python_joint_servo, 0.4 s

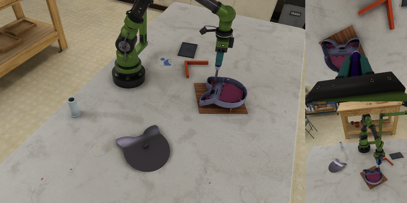R joints -17 20 1 98 -20 70 -14, 409 130 162, 5 2 -100, -21 98 0, 28. Camera 542 -841 811, -31 64 -70, 90 44 1
arm.servo_j([-0.297, 0.341, 0.014, 1.712, -0.342, 1.216, -0.239])
arm.gripper.move(0.028)

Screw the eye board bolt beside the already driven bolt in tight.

arm.servo_j([-0.293, 0.396, 0.013, 1.629, -0.369, 1.314, -0.280])
arm.gripper.move(0.000)
